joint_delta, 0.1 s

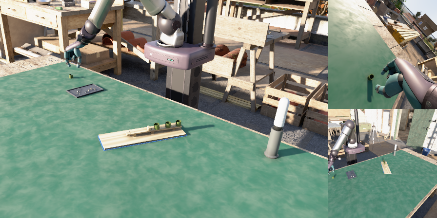R joints 20 46 -39 114 -55 -17 81, 356 -392 67, 0 1 -100, 45 -89 -1, 21, tips 15 22 124, 15 71 125, 7 44 74, -10 41 65, -22 39 60. Torso joints 656. Base. Camera 1290 919 604, -71 -54 -44, -62 78 5

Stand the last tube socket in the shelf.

R492532514469523521518499t500500500i500500501m500500499r500500500l501500499 B500500500
